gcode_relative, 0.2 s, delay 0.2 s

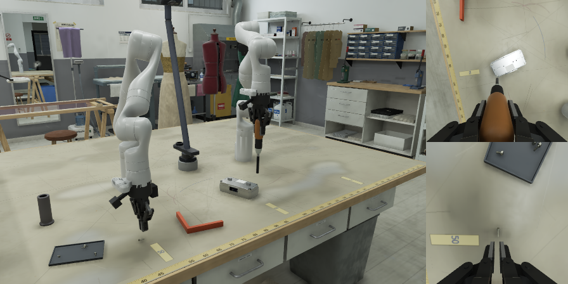R 499 -475 61, 0 4 -100, -100 -2 0, 8. L 449 66 288, 0 0 -100, -99 14 0, 36. Camera 1424 -866 599, -78 56 -27, 58 81 0

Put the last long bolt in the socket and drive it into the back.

T1 G91 G1 X0.0 Y0.0 Z0.0 A0.0 B0.0 C0.0 S9.0
T2 G91 G1 X0.0 Y0.0 Z0.0 A0.0 B0.0 C0.0 S19.7
